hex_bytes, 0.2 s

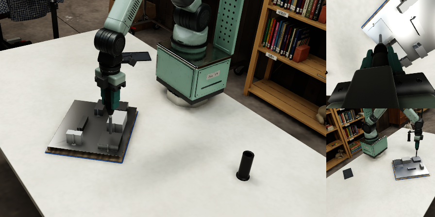R -129 720 1060, 0 100 -1, -79 0 61, 33. Camera 1687, 4 57 82, 100 -7 0

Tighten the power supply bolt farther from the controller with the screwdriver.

8717B48057FA805B2FFFF
